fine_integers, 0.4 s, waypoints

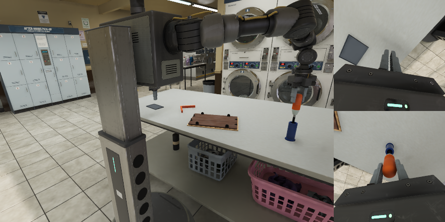R 552 -571 223, -1 0 -100, 68 -73 -1, 34. L 441 332 132, 0 0 -100, -95 -31 0, 6. Base. Camera -520 -654 492, 70 63 -32, 66 -75 -5
55160,-57145,22284,-29169,-11508,73,3380,44068,33181,13176,25394,-18468,-69,633,0,0,0

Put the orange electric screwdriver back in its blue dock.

55292,-57296,18284,-29124,-11624,43,2415,44045,33279,13120,25393,-18469,-67,816,-3,2,-4
